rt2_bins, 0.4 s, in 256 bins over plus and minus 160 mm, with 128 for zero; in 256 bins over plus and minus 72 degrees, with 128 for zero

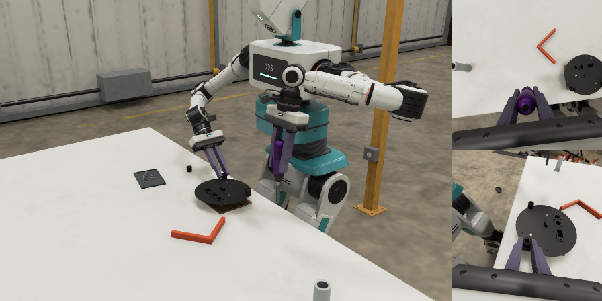R 326 -35 57, -4 71 -70, 100 4 -1, 20. L 360 334 236, 17 0 -98, 5 -100 0, 33. Base. Camera 1081 1237 751, -48 -79 -38, -85 52 -2

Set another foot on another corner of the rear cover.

0 128 128 128 128 128 128 185 128 128 128 128 128 128 209 128 128 128
